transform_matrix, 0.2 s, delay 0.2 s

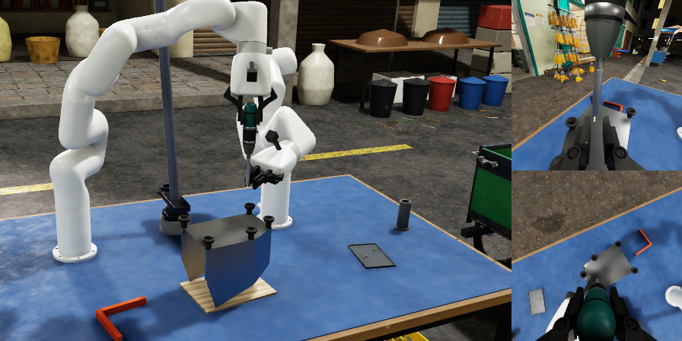R 397 60 481, 36 -14 -92, -41 -91 -1, 34. L 375 94 297, 51 -84 -18, -85 -53 7, 16. Camera 1767 -600 882, -84 42 -34, 43 90 5
right matrix: 0.840 -0.410 0.356 0.397 -0.384 -0.912 -0.145 0.060 0.384 -0.015 -0.923 0.481; gripper: 0.034
left matrix: 0.156 -0.846 0.509 0.375 -0.119 -0.528 -0.841 0.094 0.981 0.071 -0.183 0.297; gripper: 0.016

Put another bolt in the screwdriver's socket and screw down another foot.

right matrix: 0.913 -0.126 0.389 0.431 -0.121 -0.992 -0.037 0.052 0.391 -0.013 -0.920 0.463; gripper: 0.000
left matrix: 0.493 -0.719 0.490 0.395 -0.063 -0.591 -0.804 0.137 0.868 0.366 -0.337 0.327
